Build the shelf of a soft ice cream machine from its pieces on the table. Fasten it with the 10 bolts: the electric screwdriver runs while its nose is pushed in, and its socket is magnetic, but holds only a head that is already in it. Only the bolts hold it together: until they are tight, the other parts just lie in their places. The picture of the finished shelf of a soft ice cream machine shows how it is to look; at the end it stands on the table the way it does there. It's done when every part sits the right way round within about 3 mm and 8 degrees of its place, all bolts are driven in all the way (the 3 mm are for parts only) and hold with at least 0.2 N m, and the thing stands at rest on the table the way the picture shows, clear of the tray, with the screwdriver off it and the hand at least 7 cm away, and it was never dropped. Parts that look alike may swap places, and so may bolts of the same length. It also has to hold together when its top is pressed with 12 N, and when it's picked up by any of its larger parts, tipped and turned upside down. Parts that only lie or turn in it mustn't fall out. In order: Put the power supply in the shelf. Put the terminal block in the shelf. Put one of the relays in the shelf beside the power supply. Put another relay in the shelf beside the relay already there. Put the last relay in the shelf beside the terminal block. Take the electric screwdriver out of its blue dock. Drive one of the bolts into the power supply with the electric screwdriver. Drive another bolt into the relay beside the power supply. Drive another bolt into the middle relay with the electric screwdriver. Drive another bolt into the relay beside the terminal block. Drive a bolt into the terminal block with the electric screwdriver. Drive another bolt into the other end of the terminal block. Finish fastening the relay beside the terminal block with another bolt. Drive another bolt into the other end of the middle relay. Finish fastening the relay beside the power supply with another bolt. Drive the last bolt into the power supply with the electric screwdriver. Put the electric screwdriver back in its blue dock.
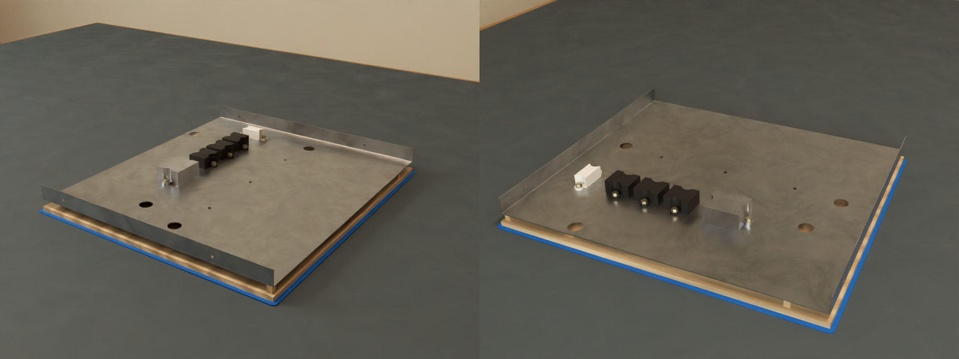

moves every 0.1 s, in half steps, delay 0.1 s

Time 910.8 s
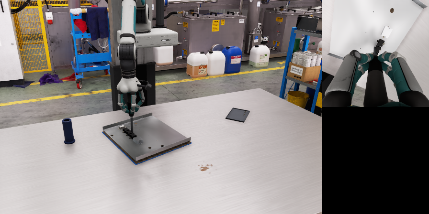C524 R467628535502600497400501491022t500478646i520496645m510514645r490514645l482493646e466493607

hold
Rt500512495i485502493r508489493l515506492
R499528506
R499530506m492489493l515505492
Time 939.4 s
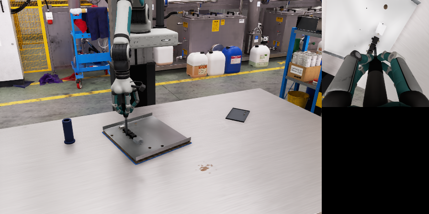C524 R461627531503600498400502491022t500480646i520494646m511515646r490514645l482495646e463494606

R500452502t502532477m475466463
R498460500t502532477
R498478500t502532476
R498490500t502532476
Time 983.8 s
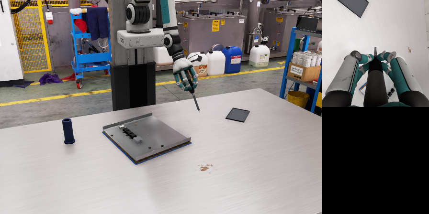C524 R535619580534584458424499436021t500480646i519493646m510515646r490514645l482495646e496471636

R424484438515524518500t502531477
R430486437515522516500t502531477
R434488437515522516500t502531477
R429490433517522513500t502531477
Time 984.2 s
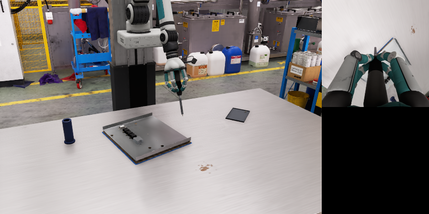C524 R520617567517592464414496449021t500480646i519493646m510515646r489514645l482495646e489469634

R423490430517524513500t502531477
R421492431516524511500t502531477
R417494431518526509500t502531477
R415496432517528503500t502531477
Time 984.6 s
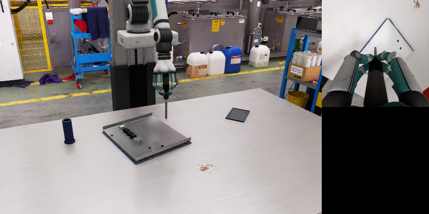C524 R501616551502597477406494466021t500480646i519493646m510515646r489514645l482495646e483474626

R417500431516528501500t502531477
R415504432516526499500t502531478
R415508434516526497500t502531478
R417516444515524495500t502531477
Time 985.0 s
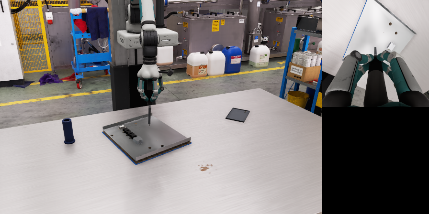C524 R483617537500599489401498485021t500480646i519493646m510515646r489514645l482495646e475482615

R425522454513522494500t502531477m478463462
R445520467509514494500t502531478l538511467
R470512477506508497500t502531478i456517455
R488504490t502531478
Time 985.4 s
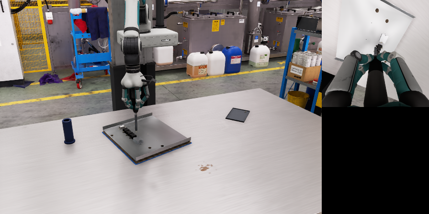C524 R472622529503600497400503497021t500480646i519493646m510515646r489514645l482495646e468492608

Rt502531478
Rt502531478m479462463
Rt502531478
Rt502531478
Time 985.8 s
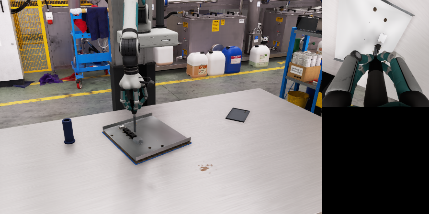C524 R471622529503600497400503497021t500480646i519493646m510515646r489514645l482495646e468492607

Rt502531478
Rt502531478
Rt502531478
Rt502531478
Rt502531478r524470469
Rt502531478r524470468
Rt502531478
Rt502531478
Rt502531478
Rt502531478
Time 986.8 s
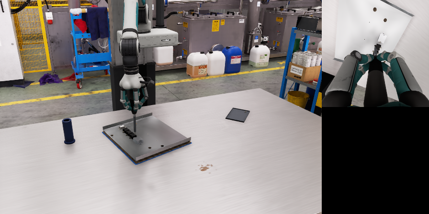C524 R471622529503600497400503497021t500480646i519493646m510515646r489514645l482495646e468492607

Rt502531478
Rt502531478
R500498502t502531478
R504502499t502531478
R506506499t502531478
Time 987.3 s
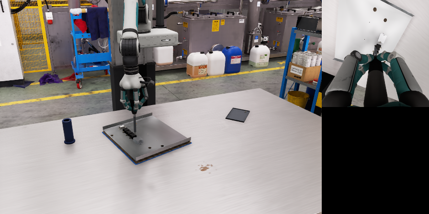C524 R471622529503600497400503497021t500480646i519493646m510515646r489514645l482495646e468492607

R504508499t502531478
R502508502t502531478
R500506502t502531478
R498502502t502531478
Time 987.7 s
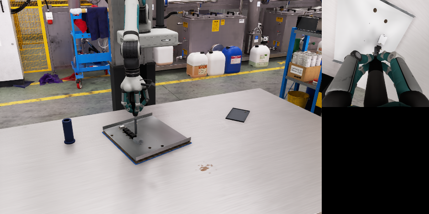C524 R472625528503600497400503497021t500480646i519493646m510515646r489514645l482495646e469494606

R498500500t502531478
Rt502531478
R498500502t502531478
Rt502531478
Rt502531478
Rt502531478
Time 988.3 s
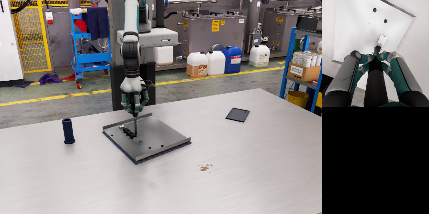C524 R472625528503600497400503497021t500480646i519493646m510515646r489514645l482495646e468495606

Rt502531478l537511467
Rt502531478
R499502504t502531479
R497506507t502530479
R497508505t502530479m480463464l537511468
Rt502530479r524470468
R501506504500500500500t502530479m479462463
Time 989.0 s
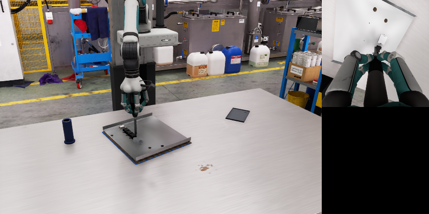C524 R472626529503600497400503497021t500480646i519493646m510515646r490514645l483495646e468495606

R501508504t502530479m479462462
R499502504t502530479m480463465
R497504505t502530479
R496506503t502530479m479463464
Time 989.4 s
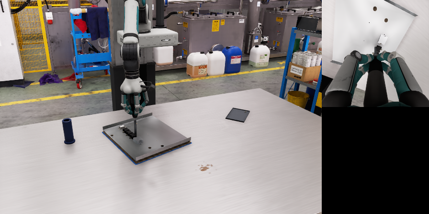C524 R472627529503600497400503497021t500480646i519493646m511515646r490514645l483495646e468495606

R498506500t502530479m479463463
Rt502530479
R500506502t502530479i457518455
Rt502530479
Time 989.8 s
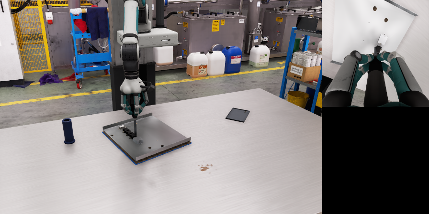C524 R472627529503600497400503497021t500480646i519493646m511515646r490514645l483495646e468495605

Rt502530479m479463464
Rt502530479
Rt502530479
Rt502530479
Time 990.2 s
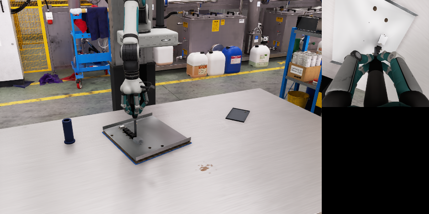C524 R472627529503600497400503497021t500480646i519494646m511515646r490514645l483495646e468495605

R500508502t502526484i460517463m483468473r521474476l532509476
R499514504t502520488i466516471m488473481r517480483l525507483
R499518504t502517491i470515476m491476485r515484487l520505487
R499520504t502515492i472514479m493479487r513487489l518504489
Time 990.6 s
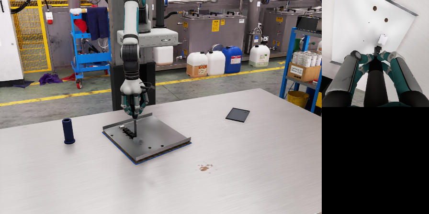C524 R472628529503600497400503497022t500480646i519494646m511515646r490515646l482495646e468496605

R499524504i477507487m488483488r512484488l520506487
R499524506t500514493i479507488m489484489r511485489l519506489
R499526506t500513493i480506489m490485490r510486490l518505490
R499528506t500512494i481506490m491485491r510487491l517505491
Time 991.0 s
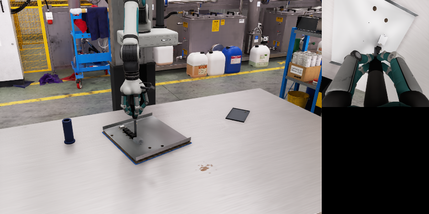C524 R472628529503600496400503497023t500480646i519493646m510516646r489515645l482495646e468496605

Ri482506490m492486491r510488492l516505491
Rt500511495i483506491m492486492
R499528506r509488493l515505492
Rm492487492
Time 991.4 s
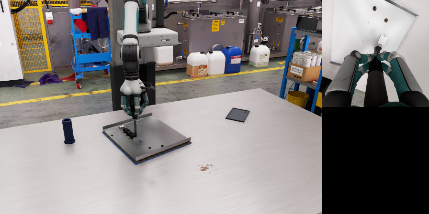C524 R472628529503600496400503497023t500480646i519493647m510516646r489515645l482494646e468496605

R499528506r509489493l515504492
hold
R499528506i484506491
Rm493487493
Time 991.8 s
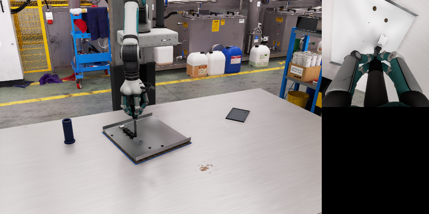C524 R472628529503600496400503497023t500480646i519493646m510516646r488515645l482494646e468496605

R499530506
hold
R499528506
hold
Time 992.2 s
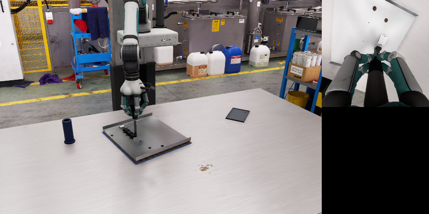C524 R472628529503600496400503497023t500480646i520493646m510516646r488515645l482494646e468497605

hold
R499528506
R499530506t500510495
Rt500511495
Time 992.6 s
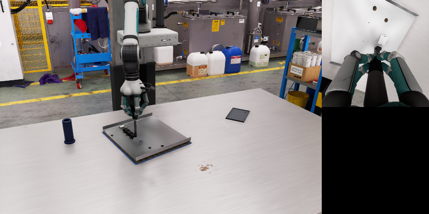C524 R472629529503600496400503497023t500479646i519491646m513515646r491516645l481497646e468497605

Ri486510492l515499493
hold
hold
hold
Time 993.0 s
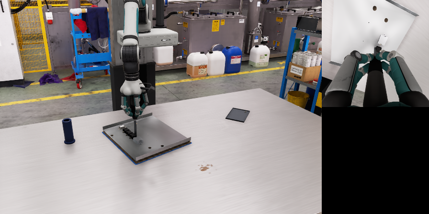C524 R472629529503600496400503497023t500479646i518490646m513514646r492517645l481498646e468497605

hold
hold
hold
hold
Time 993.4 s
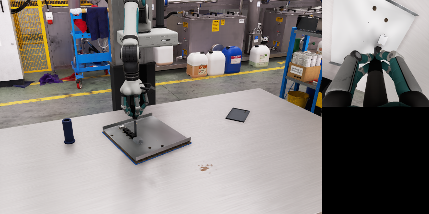C524 R472629529503600496400503497023t500479646i518490646m513514646r492517645l481498646e468497605

hold
hold
hold
hold
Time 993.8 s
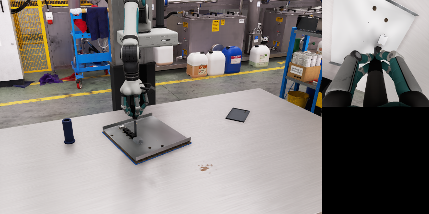C524 R472629529503600496400503497023t500479646i518490646m513514646r492517645l481498646e468497605

Rt500520488i473513482m482480483r513477483l527504483
R499528508t500530479i461517467m475470468r520467469l539507468
R499524508t500533476i459518462m473467463r522465464l542508463
R499518508
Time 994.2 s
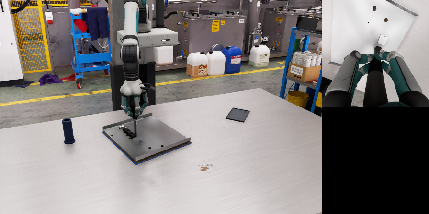C524 R472629529503600496400503497022t500480646i518490646m513513645r492516645l481498645e468497605

R499512506m473468464
R499504506i459518462
R499492506
R499480506
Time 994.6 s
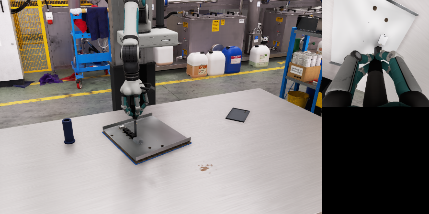C524 R472628529503600496400503497022t500480646i518490646m514513645r493516645l482499645e468496605

R499470506
R499456504l541506464
R498458502
R498470502
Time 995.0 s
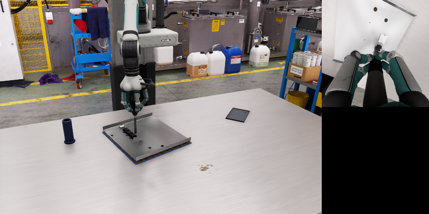C524 R472623529503600497400503497022t500480646i518489646m514513645r494517645l482499645e468492608

R500482502
hold
hold
hold
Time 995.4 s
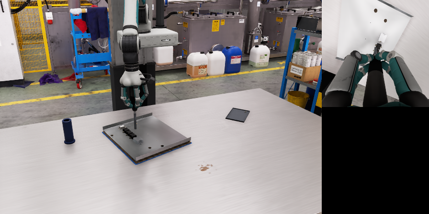C524 R472619529503600497400503497022t500480646i518489646m514513645r493517645l482499645e468490609

hold
Ri459519461
hold
Rl542505464
hold
Rr519464465
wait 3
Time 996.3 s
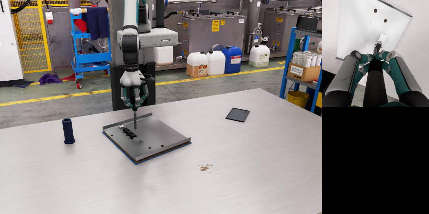C524 R472619529503600497400503497022t500480646i518489646m514513645r493516645l482499645e468490609

hold
hold
hold
hold
hold
hold
hold
hold
hold
hold
hold
Rm472469464
hold
hold
hold
hold
hold
hold
hold
hold
Rl542506463
hold
hold
hold
Ri459519461
hold
hold
hold
hold
hold
hold
hold
hold
hold
hold
hold
hold
hold
hold
hold
hold
hold
Rl542505463
hold
hold
hold
hold
hold
hold
Rl542506463
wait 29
Rr520465465
Ri459520461
hold
hold
hold
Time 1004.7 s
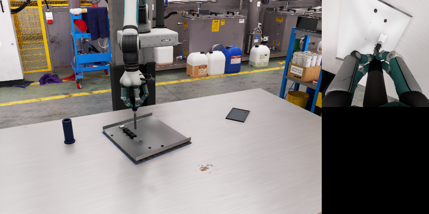C524 R472619529503600497400503497022t500480646i518490646m513513645r493516645l482499645e468490609

Ri459519461
hold
hold
hold
hold
hold
hold
hold
hold
hold
hold
hold
hold
hold
hold
hold
hold
hold
hold
hold
hold
hold
hold
hold
hold
hold
hold
Rl542506462
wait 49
Ri459519460
hold
hold
hold
hold
hold
hold
hold
hold
hold
hold
hold
hold
hold
hold
R505494505500496500500
R514488508500488500500
R531482517500472500500
R554478527500454500500
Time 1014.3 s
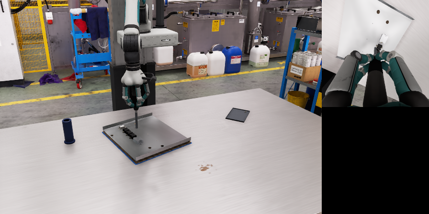C524 R474618530503600497400503491022t500480646i518490646m513513645r493516645l482499645e469489609

R569480534500442500500
R574482538500434500500
R574488540500432500500
R576490537500432498500
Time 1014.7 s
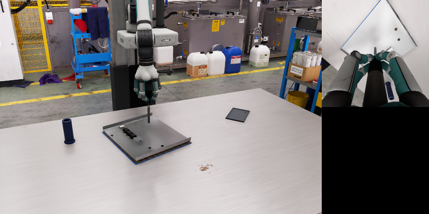C524 R490614539504600499418503443022t500480646i518490646m513513645r493516645l482499645e477484614

R575492535500432498500
R575490535500432500500
R578490537500432500500
R576490539502430500500
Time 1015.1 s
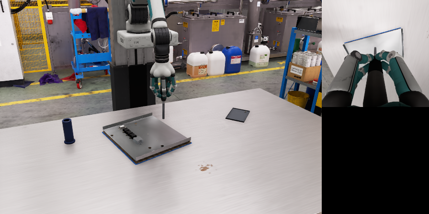C524 R505613545504600500450502413022t500480646i518490646m513513645r493516645l482499645e482482617

R576492539502430500500
R578492539500432498500
R578496541500432498500
R574498540500432500500
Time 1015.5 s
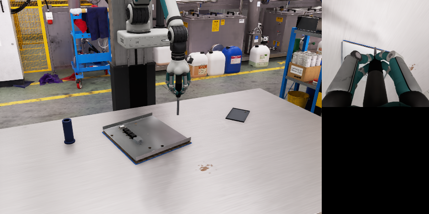C524 R524612554503600503506502400022t500480646i518490646m513513645r493516645l482499645e493481622

R572500540500432500500
R572498538502432500500
R574498538502432500500
R576498537500432498500
